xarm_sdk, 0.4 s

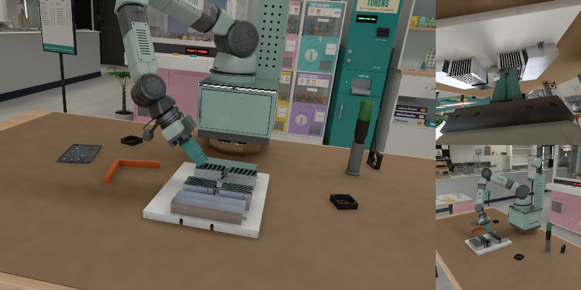R 361 -44 79, -4 65 -76, -100 -5 0, 6. Camera 1210 152 428, -93 -17 -33, -20 98 7
arm.set_servo_cartesian([360.8, -43.9, 79.4, 179.7, 40.3, -87.3])
arm.set_gripper_position(54)

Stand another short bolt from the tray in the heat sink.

arm.set_servo_cartesian([360.9, -43.4, 77.1, 179.7, 40.3, -87.3])
arm.set_gripper_position(30)
